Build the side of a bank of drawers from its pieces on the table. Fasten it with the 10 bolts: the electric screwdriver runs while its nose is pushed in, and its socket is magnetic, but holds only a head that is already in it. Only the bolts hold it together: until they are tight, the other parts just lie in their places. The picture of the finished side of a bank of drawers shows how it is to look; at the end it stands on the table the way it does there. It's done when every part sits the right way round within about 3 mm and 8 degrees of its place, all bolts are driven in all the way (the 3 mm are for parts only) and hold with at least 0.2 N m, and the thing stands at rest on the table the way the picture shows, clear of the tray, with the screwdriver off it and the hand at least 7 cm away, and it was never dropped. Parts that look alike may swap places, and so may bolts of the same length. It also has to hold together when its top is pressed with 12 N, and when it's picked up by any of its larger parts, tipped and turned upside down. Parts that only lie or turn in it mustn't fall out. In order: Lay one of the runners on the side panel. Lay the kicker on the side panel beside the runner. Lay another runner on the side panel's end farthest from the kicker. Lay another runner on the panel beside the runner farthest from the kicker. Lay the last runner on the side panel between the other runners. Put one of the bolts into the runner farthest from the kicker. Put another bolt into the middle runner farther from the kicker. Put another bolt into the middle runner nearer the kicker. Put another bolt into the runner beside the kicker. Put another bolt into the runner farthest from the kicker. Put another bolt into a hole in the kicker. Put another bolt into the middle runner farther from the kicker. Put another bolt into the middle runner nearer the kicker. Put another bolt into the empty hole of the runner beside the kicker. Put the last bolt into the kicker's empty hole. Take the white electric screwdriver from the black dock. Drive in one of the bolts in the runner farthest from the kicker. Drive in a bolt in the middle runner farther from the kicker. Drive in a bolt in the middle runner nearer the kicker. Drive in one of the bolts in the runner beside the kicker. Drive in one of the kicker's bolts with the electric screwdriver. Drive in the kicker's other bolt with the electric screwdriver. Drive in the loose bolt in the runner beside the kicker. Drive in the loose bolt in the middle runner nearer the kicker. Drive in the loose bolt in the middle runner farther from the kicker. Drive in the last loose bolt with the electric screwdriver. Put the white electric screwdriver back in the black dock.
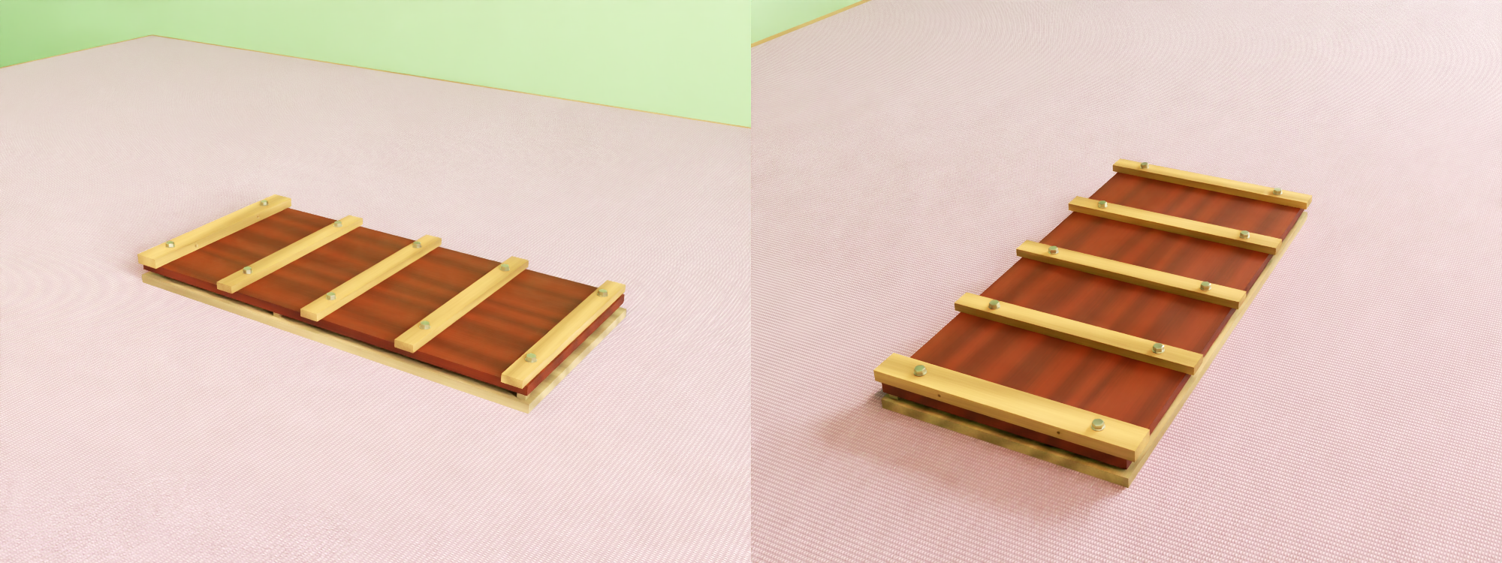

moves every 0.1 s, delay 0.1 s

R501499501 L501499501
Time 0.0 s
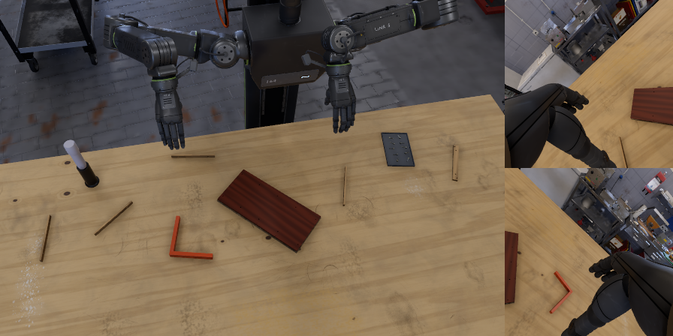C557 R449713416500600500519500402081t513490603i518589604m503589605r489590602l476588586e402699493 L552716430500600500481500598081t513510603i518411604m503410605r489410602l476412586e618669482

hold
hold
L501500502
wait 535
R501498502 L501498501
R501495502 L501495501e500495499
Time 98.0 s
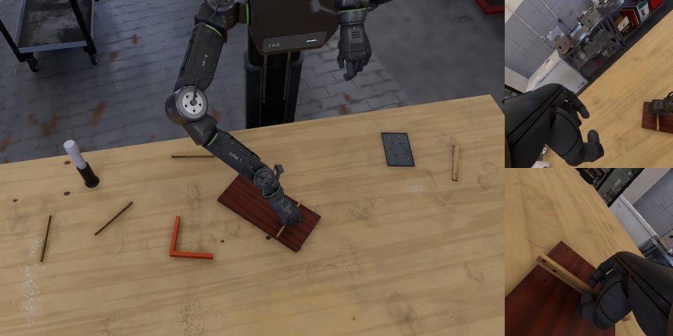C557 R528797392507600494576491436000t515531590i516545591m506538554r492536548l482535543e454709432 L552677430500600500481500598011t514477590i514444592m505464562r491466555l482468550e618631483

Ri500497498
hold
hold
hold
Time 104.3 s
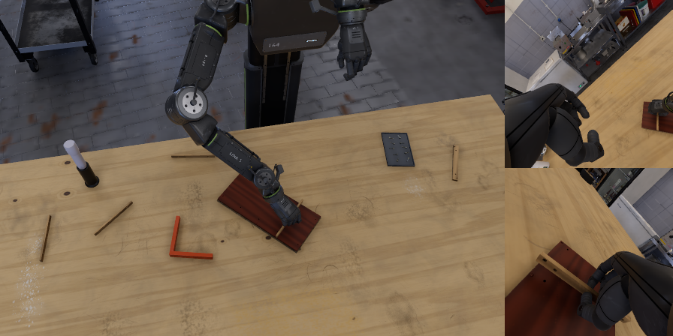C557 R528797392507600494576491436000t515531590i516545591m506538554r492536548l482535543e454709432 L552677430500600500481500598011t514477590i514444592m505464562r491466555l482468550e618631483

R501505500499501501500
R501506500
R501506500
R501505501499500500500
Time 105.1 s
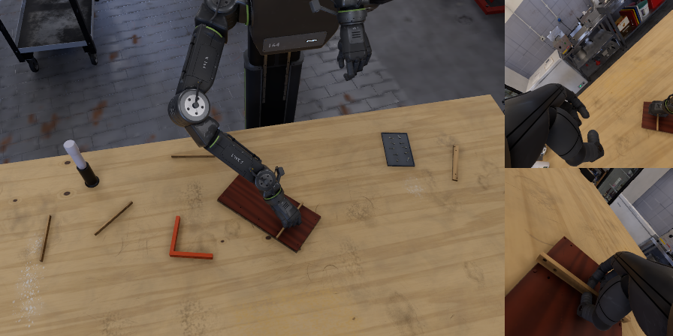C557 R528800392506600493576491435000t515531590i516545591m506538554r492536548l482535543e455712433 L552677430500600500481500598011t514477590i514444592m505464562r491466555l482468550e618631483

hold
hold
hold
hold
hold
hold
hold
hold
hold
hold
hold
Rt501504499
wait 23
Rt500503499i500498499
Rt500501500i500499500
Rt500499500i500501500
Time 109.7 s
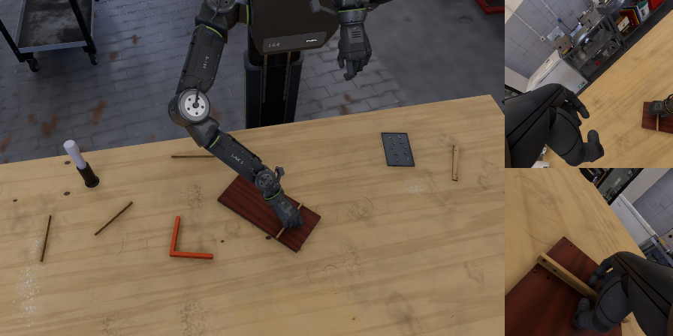C557 R528800391506600493576491435012t515521590i515556592m506536559r492533551l482533546e455712433 L552676430500600500481500598011t514477590i514444592m505464562r491466555l482468550e618631483

Rr500500502
Rr500500502
Rt500498501l500500501
R499500501500500501500r500500501l500500501
R499500502501499501500t500499501r500501501l500500501
R498499502502497502500r500501502l500500502
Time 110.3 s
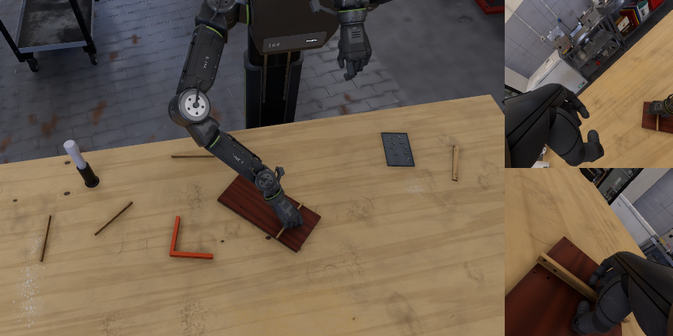C557 R528800392505600493576491435015t514519590i515556592m505536562r492533554l482533548e455711433 L552677430500600500481500598011t514477590i514444592m505464562r491466555l482468550e618631483

R498498503503495503500t500500501
R497497503503495504500
R497496503503495504500t500502500
R497496502503496503500t500503500
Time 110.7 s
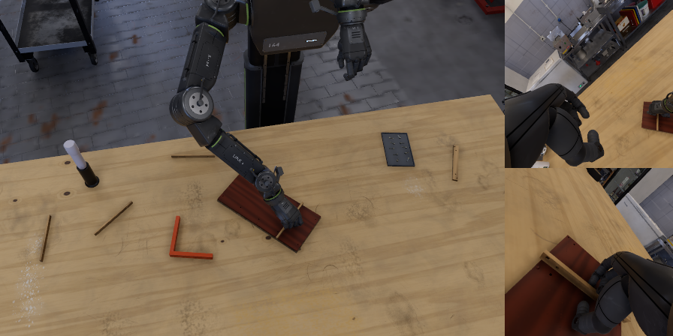C557 R527800392502600496579496439015t514519591i515556592m505536562r492534556l482533550e458707431 L552677430500600500481500598011t514477590i514444592m505464562r491466555l482468550e618631483

R498497502t500503500
R498498503
R497499503
R496499503
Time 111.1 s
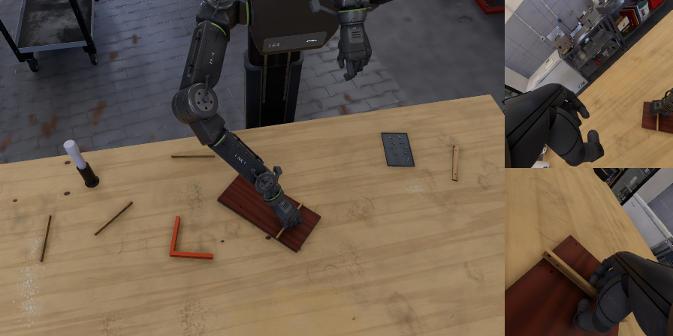C557 R526799393500600499581499442012t514522591i515556592m505536562r492534556l482533550e460703429 L552677430500600500481500598011t514477590i514444592m505464562r491466555l482468550e618631483

R496499503
R497499504
R497500504
hold
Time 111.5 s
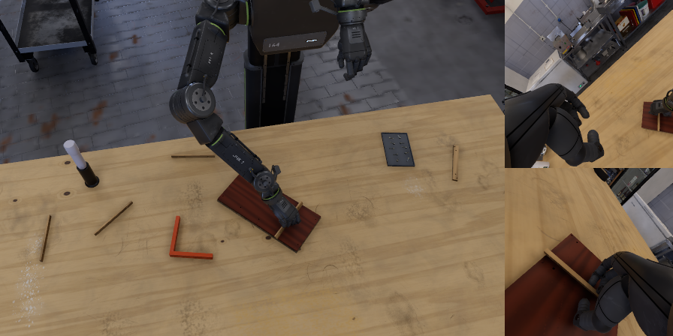C557 R525799393500600499581499442012t514522591i515556592m505536562r492534556l482533550e459703429 L552677430500600500481500598011t514477590i514444592m505464562r491466555l482468550e618631483

R499501502
R501502501
R502502500
R502502500500501500500
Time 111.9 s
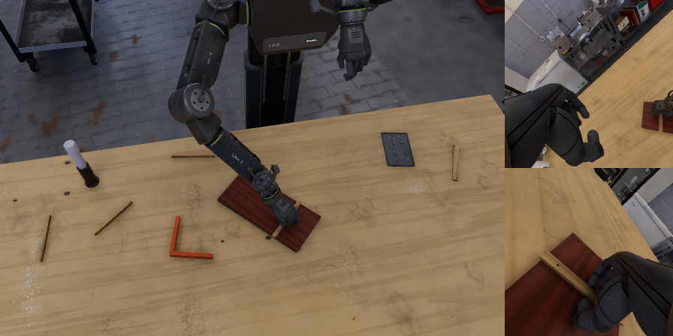C557 R525799394500600499581499442012t514522591i515556592m505536562r492534556l482533550e458703430 L552677430500600500481500598011t514477590i514444592m505464562r491466555l482468550e618631483

R501501501
R500500502
R499500502
R498500503
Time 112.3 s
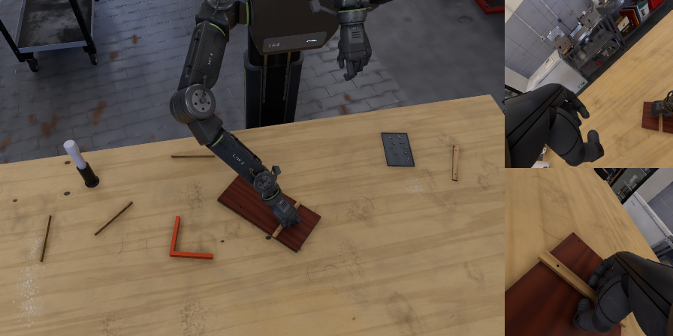C557 R525800394500600499581500441012t514522591i515556592m505536562r492534556l482533550e458704430 L552677430500600500481500598011t514477590i514444592m505464562r491466555l482468550e618631483

R498499503
hold
R499499502
R499499502
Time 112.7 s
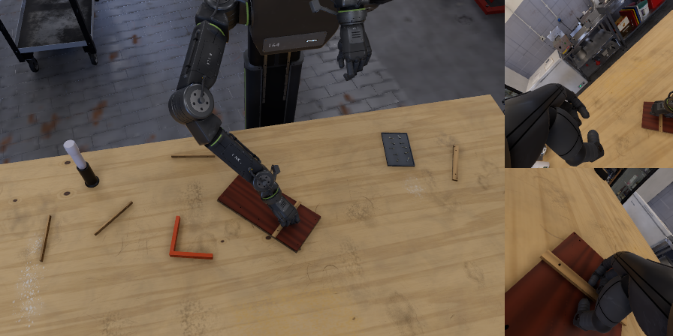C557 R525800394500600499581500441012t514522591i515556592m505536562r492534556l482533550e458704430 L552677430500600500481500598011t514477590i514444592m505464562r491466555l482467550e618631483

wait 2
R500499501
Ri499499500
R501499500
hold
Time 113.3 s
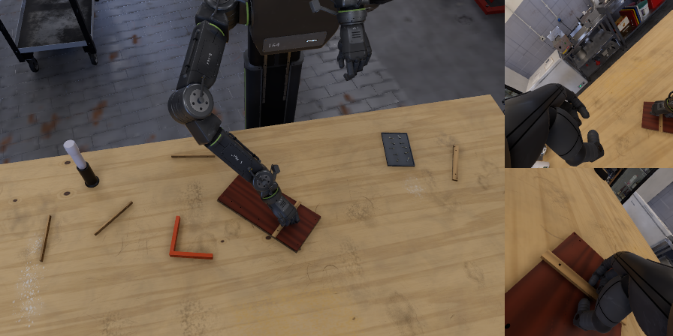C557 R524800394500600499581500441012t514522591i514557592m505536562r492534556l482533550e457704430 L552677430500600500481500598011t514477590i514444592m505464562r491466555l482467550e618631483

hold
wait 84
R500498501
R501495501
R503490501t500498500i500502500
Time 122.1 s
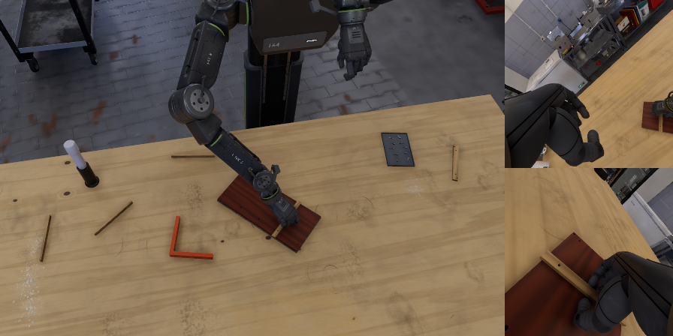C557 R525800394500600499581500441011t514522591i514556592m505536562r492534556l482533550e458704430 L552677430500600500481500598011t514477590i514444592m505464562r491466555l482467550e618631483

R510486504499500499500
R520483507
R532483511499500498500
R542484515498500497500e518502497
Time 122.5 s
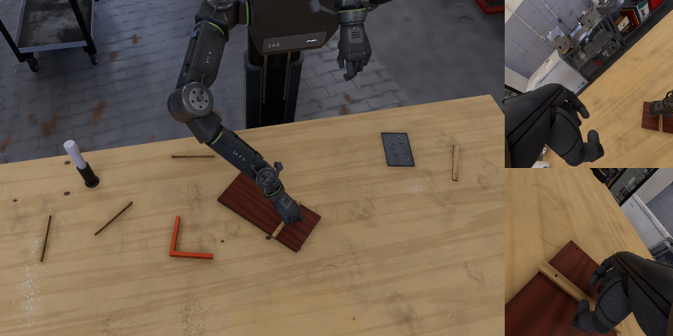C557 R528796395500600498581499441014t514521591i514558592m505536562r492534556l482533550e458702430 L552677430500600500481500598011t514477590i514444592m505464562r491466555l482467550e618631483

R549487519498500497500
R554489522497500496500
R557491524497500496500
R557494525497500495500
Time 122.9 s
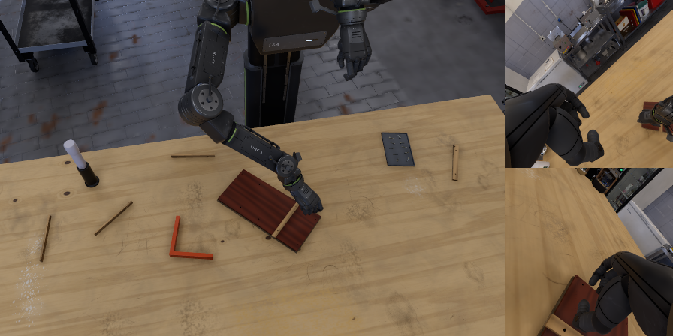C557 R544791401504600496581495441014t514521591i514558592m505536562r492534556l482533550e465704429 L552677430500600500481500598011t514477590i514444592m505464562r491466555l482467550e618630483

R556496526497500495500e536520505
R554498526497500495500
R551500525496500496500
R545502523497500496500
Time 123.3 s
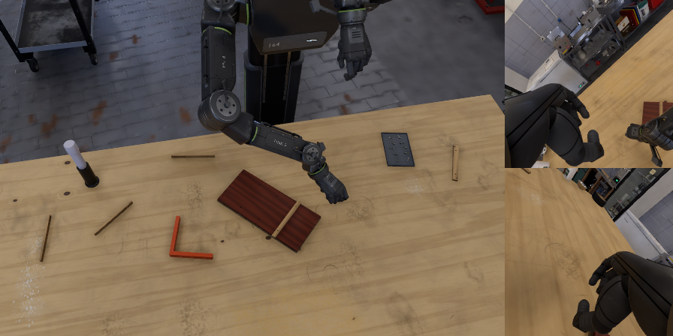C557 R565789409509599493580488441014t514521591i514558592m505536562r492534556l482533550e477711430 L552676430500600500481500598011t514477590i514444592m505464562r491466555l482467550e618630483

R536503519497500497500e528515509
R526503514498500497500
hold
R505500503
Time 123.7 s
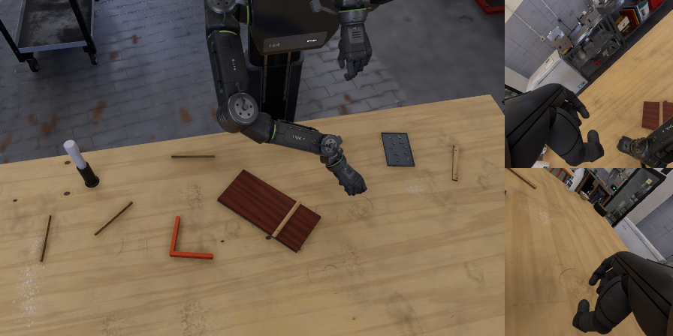C557 R579791416513599490580484442014t514521591i514558592m505536562r492534556l482533550e488717434 L553677430500600500481500598011t514477590i514444592m505464562r491466555l482467550e618631483

hold
hold
hold
hold
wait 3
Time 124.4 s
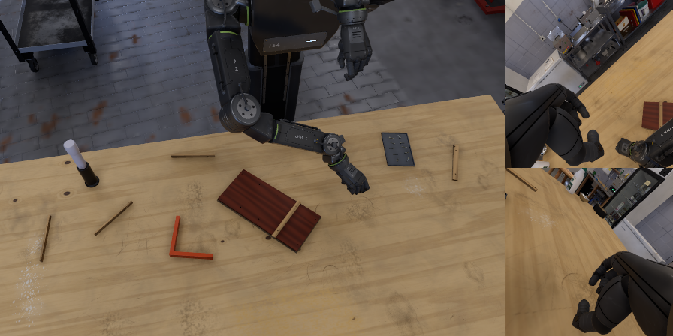C557 R581791417514598489579483442014t514521591i514558592m505536562r492534556l482533550e489718434 L553677430500600500481500598011t514477590i514444592m505464562r491466555l482467550e618631483

B501504503
B503513511
B505525521
B507536530
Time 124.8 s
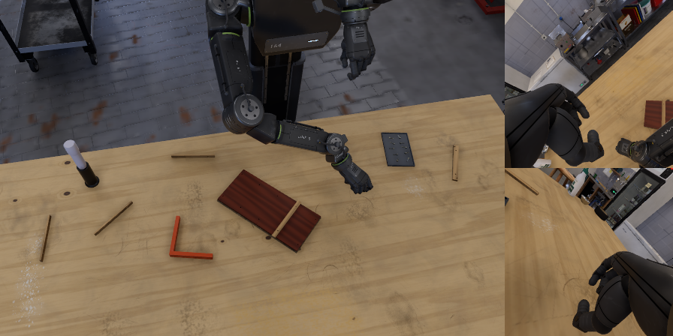C557 R585790418515598489580482443014t514521591i514558592m505536562r492534556l482533550e492718434 L556676431501600500479500598011t514477590i514444592m505464562r491466555l482467550e621631484

B508546538
R503500502 B509554545
B510558549
B511560550
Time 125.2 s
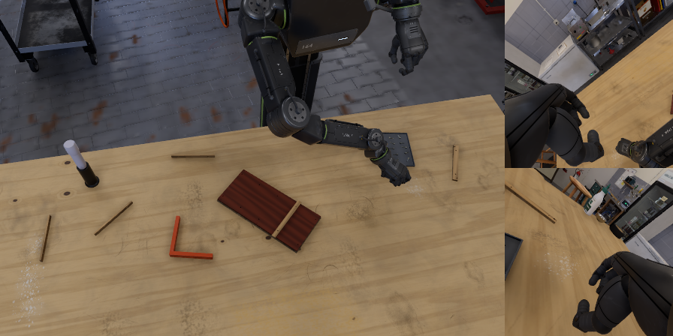C557 R620791427515598491587483453014t514521591i514558592m505536562r492534556l482533550e522718431 L591677436500600500467500594011t514477590i514444592m505464562r491466555l482467550e645631496

B511559549
B510556547
B508550542
B507542535
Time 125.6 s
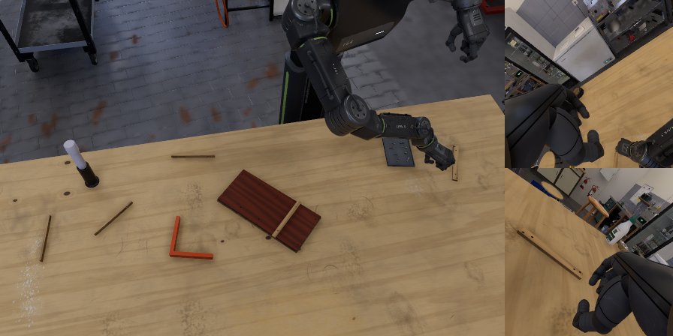C557 R659791443516599493593483466014t514521591i514558592m505536562r492534556l482533550e561718433 L629677448500600500454500589011t514477590i514444592m505464562r491466555l482467550e673631515

B506532527
B505520517
B502509507
hold
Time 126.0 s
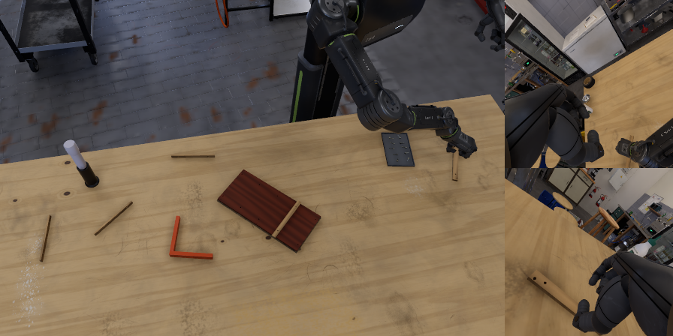C557 R677791453516599494595483473014t514521591i514558592m505536562r492534556l482533550e584718436 L647677456499600500448500585011t514477590i514444592m505464562r491466555l482467550e688631527

hold
hold
hold
hold
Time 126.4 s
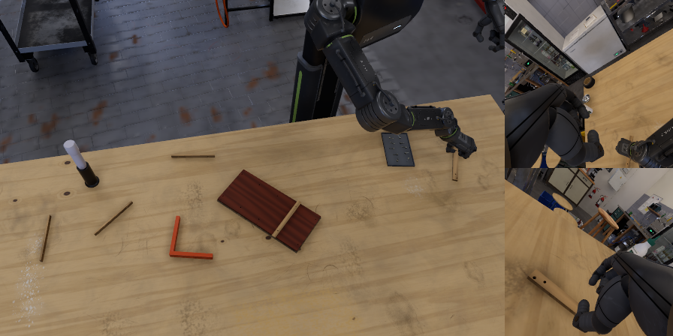C557 R676791452517598495595482473014t514521591i514558592m505536562r492534556l482533550e585718437 L645676455500600500448500585011t514477590i514444592m505464562r491466555l482467550e689631528

hold
hold
hold
hold
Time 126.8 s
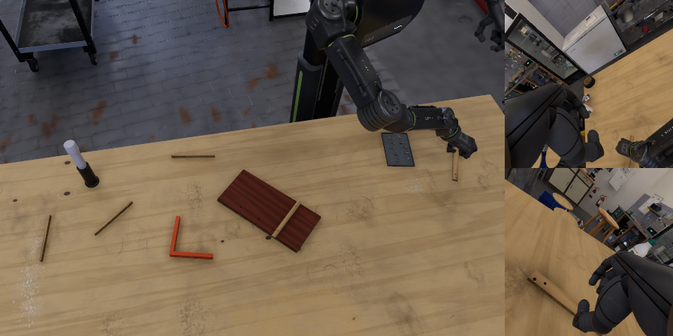C557 R677791452517598495595483473014t514521591i514558592m505536562r492534556l482533550e585718437 L646677455500600500448500585011t514477590i514444592m505464562r491466555l482467550e689631528

hold
hold
hold
hold
hold
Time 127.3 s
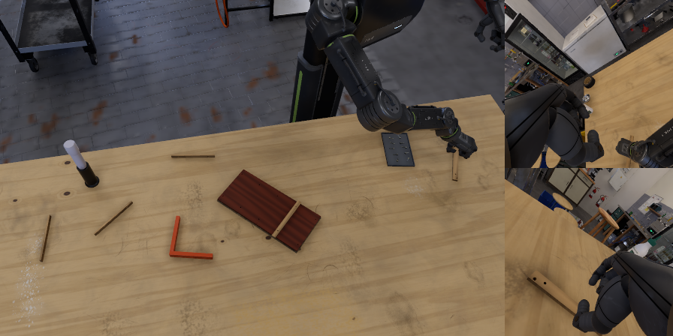C557 R677791452517598495595483473014t514521591i514558592m505536562r492534556l482533550e585718437 L646677455500600500448500585011t514477590i514444592m505464562r491466555l482467550e689631528

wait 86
R499502500t500505500i500495500
R498507499t500503499i500497499r500500499
R498514499t501506498i501495498m501500498r500500497l500500498
R499519499t501506497i501494497m501500497l501500498
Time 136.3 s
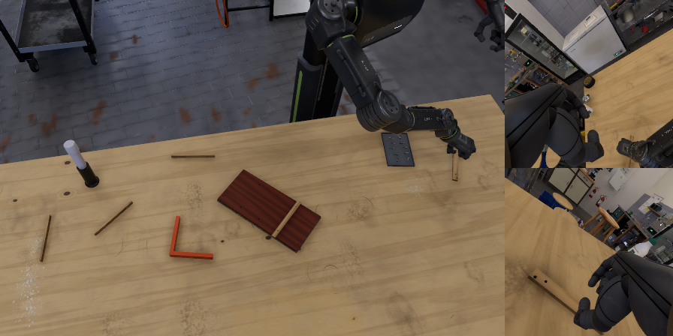C557 R677792452517598495595483473009t514524590i514555591m505536562r492534555l482533550e585718437 L646677455500600500448500585011t514477590i514444592m505464562r491466555l482467550e689631528

R500522499500501500500r500500497
R500522499t500504499m500500497r500500498l501500498
R499519499500501499500t500503500i500497500m500500497r500500498
R498513499t499496503i499503503m500499503r500500503l500500502
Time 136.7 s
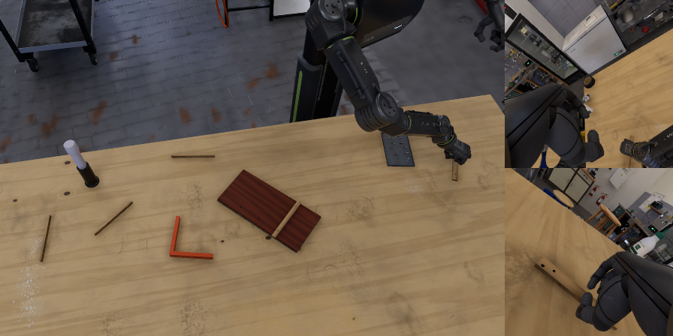C557 R677800452516599495594483472000t515530588i516549589m506536558r492534552l483533547e585723441 L646677455500600500448500585011t514477590i514444592m505464562r491466555l482467550e689631528

R498508500m500499503r500501503l500500502
R499505501
Rt500498500i500502500m499501502r500500501l500500501
R501501500
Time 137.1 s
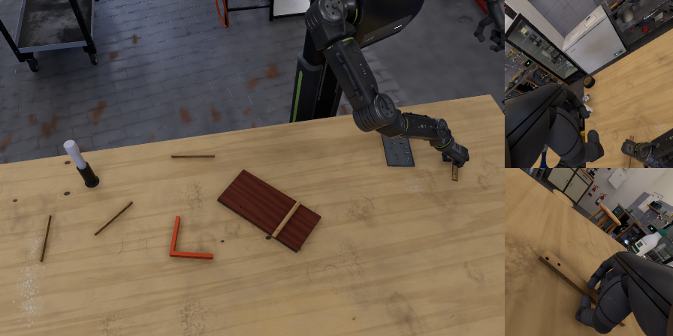C557 R677803451517598495594482472005t514526591i515552591m506536560r492535555l483533549e585727443 L646676455500600500448500585011t514477590i514444592m505464562r491466555l482467550e689631528

R502501500l500500501
R503501499
R503500499i499502502
R504500499i499503502
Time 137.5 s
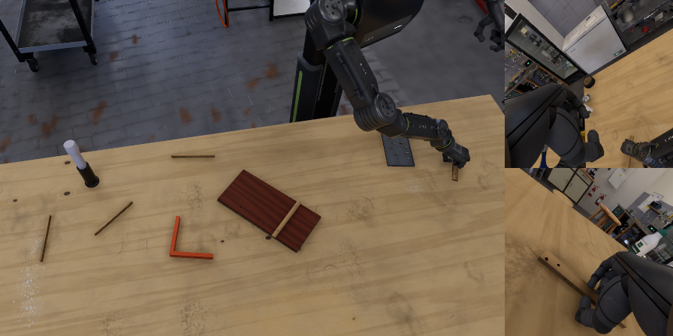C557 R677804451517598495594482472006t514526590i515552590m505536562r492534555l482533550e585727443 L646677455500600500448500585011t514477590i514444592m505464562r491466555l482467550e689631528

R504500499i499503503
R504501499i499504503
R503501499
Ri499500500
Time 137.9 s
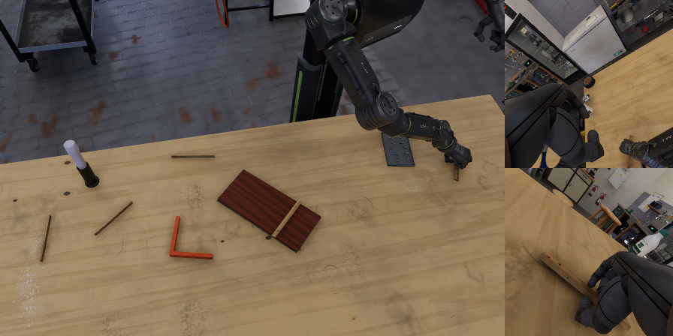C557 R679804451517598495594482472008t514526590i514555593m505536562r492534555l482533550e587727444 L646677455500600500448500585011t514477590i514444592m505464562r491466555l482467550e689631528

R501499500i500498499
hold
Rt500504500i501493499
hold
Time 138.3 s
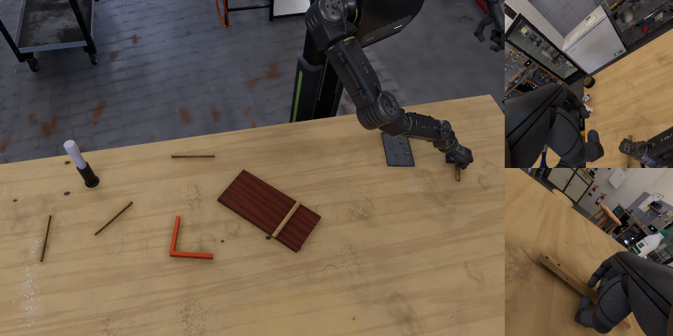C557 R680804450517598495594482472008t514525590i514554592m505536562r492534555l482533550e587727445 L646677455500600500448500585011t514477590i514444592m505464562r491466555l482467550e689631528

Rt501500500i500498499
Rt501502498i501497497m500500499r500500499l500500499
Rt501505497i501494496m501500497r500500497l500500498
Ri501495498
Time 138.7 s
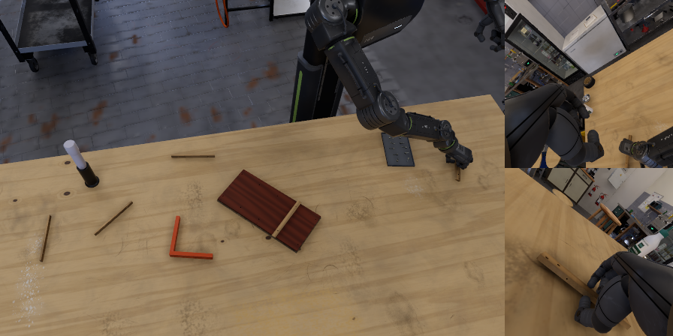C557 R680804450517598495594482472006t515526590i515552592m505536561r492534555l482533549e587726445 L646677455500600500448500585011t514477590i514444592m505464562r491466555l482467550e689631528

Ri501494498m500500497l500500498
Rt500504499i501495498m500500497r500500498l501500498
Rt500504499r500500498
Rt500505499m500500497r500500498l500500498
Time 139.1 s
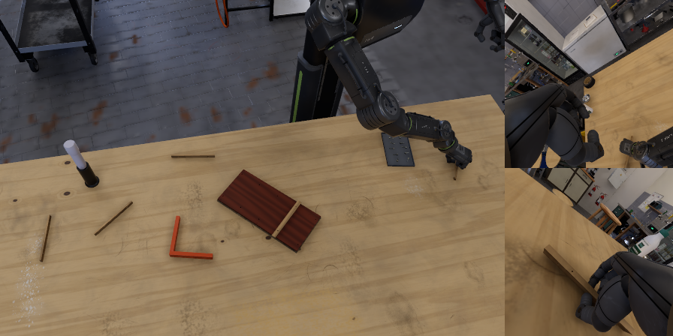C557 R680804450517598495594482472000t515530589i516548590m505536557r492534552l483533547e587727445 L646677455500600500448500585011t514477590i514444592m505464562r491466555l482467550e689631528

Rt500505499i500496499r500500498l500500498
Rm500500498r500500498
Ri501495498m500501498r500501498l500501498
Rt501505499i501494497
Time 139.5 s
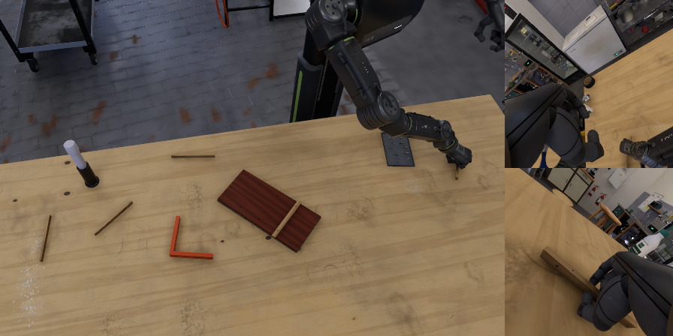C557 R680804450517598495594482472000t515532589i515547591m505537554r492534549l482533545e587727445 L646677455500600500448500585011t514477590i514444592m505464562r491466555l482467550e689631528

hold
Ri501494497r499501499l500501499
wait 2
Rt501505498r500501499
Ri502493496
hold
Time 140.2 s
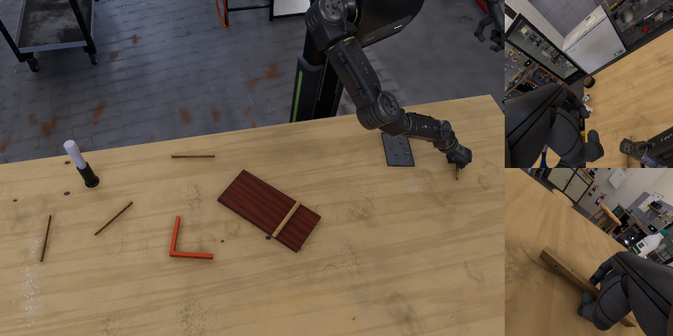C557 R680804450517598495594482472000t515532589i515547591m505538553r491536547l482535543e587727445 L646677455500600500448500585011t514477590i514444592m505464562r491466555l482467550e689631528

Ri501493496
hold
hold
hold
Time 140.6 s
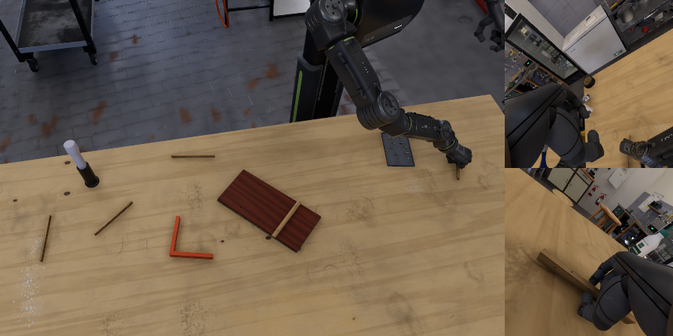C557 R680804450517598495594482472000t515532589i516547591m505538553r491536547l482535543e587727445 L646677455500600500448500585011t514477590i514444592m505464562r491466555l482467550e689631528

hold
Rt501504499i501495498
Rt500501499i500498499
Rt500499500i500501500
Rt500499500
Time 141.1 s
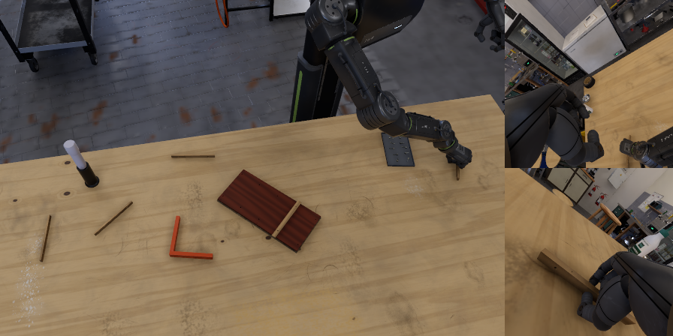C557 R680804450517598495594482472000t515531589i515547592m505538553r491536547l482535543e587727445 L646677455500600500448500585011t514477590i514444592m505464562r491466555l482467550e689631528

Rt500498500i500502499
Rt500497500i500502499
Rt500494500i499506500m500500501r500499501l500500501
Rt500492501i499509500m500499505l501498502
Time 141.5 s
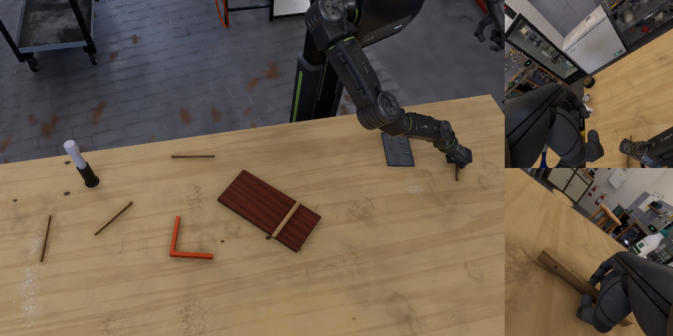C557 R680804450517598495594482472003t514528589i515550591m505538553r491536547l482535543e587727445 L646677455500600500448500585011t514477590i514444592m505464562r491466555l482467550e689631528

Rt500493502m500500505r500498505l500498504
Rt500496501m500500505r500499504l500499503
Rm500500505
Rt500498500r500500502l500500501
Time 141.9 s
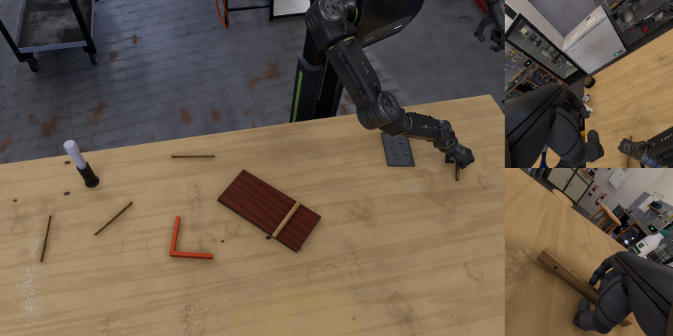C557 R680804450517598495594482472013t514522590i514558591m505537559r492534551l482533546e588726445 L646677455500600500448500585011t514477590i514444592m505464562r491466555l482467550e689631528

Rt500497500l500500501
Rr500500502l500500501
R499499501r500500502l500500501
R499496501t500498501l500500501
R499491501r500500502l501500502e502492495
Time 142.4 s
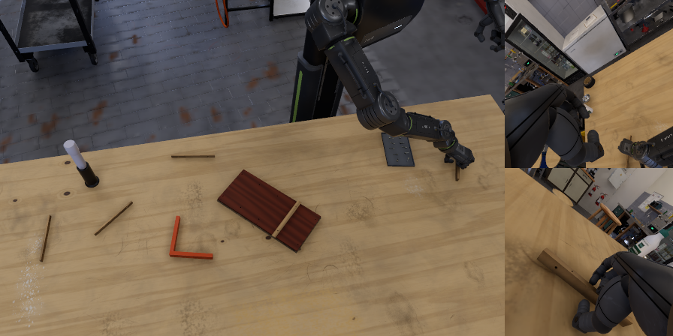C557 R680804451517598495594482472015t514520590i514558591m505537562r492534554l482533548e588726445 L646677455500600500448500585011t514477590i514444592m505464562r491466555l482467550e689631528

R499485501t500500501
R499480501t500501500
R499477500l500500501
R499477500
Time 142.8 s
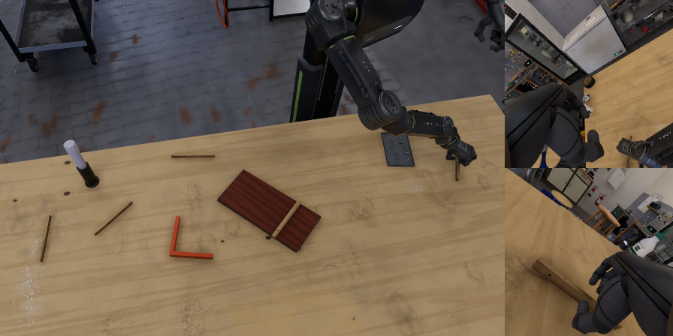C557 R680798451517598494594482472015t514520591i514558591m505537562r492534556l482533550e587723442 L646677455500600500448500585011t514477590i514444592m505464562r491466555l482467550e689631528

R499480500
R499484501
hold
hold
